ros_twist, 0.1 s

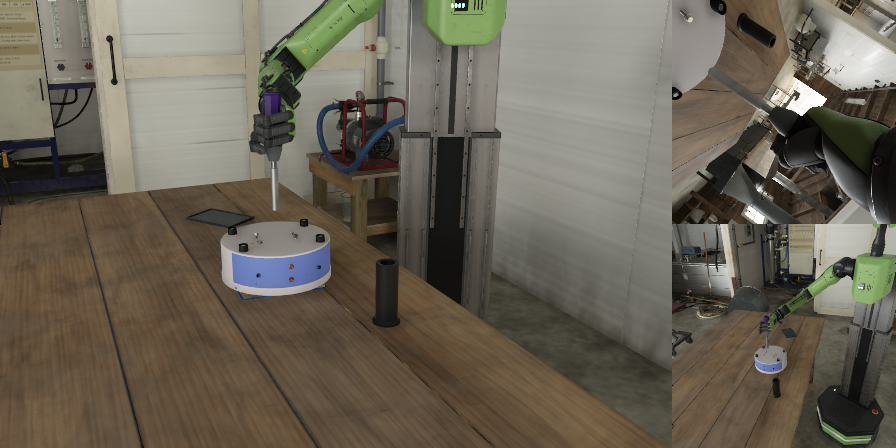R 556 -436 298, 79 -60 -12, 59 80 -12, 0, tips 35 66 101, 19 37 69, 5 37 68, -9 32 65. Base. Camera 1683 -237 508, -95 -4 -31, -4 100 -1

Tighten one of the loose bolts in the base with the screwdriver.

twist: {linear: {x: -0.032, y: 0.089, z: -0.048}, angular: {x: 0.07, y: -0.08, z: 0.13}}
gripper: {position: 0.000}
thumb: {thumb_x: 0.000, thumb_y: 0.000, thumb_z: 0.000}
index: {index_x: 0.000, index_y: 0.000, index_z: 0.000}
middle: {middle_x: 0.000, middle_y: 0.000, middle_z: 0.000}
ring: {ring_x: 0.000, ring_y: 0.000, ring_z: 0.000}
cmd_vel: {linear: {x: 0.000, y: 0.000}, angular: {z: 0.00}}
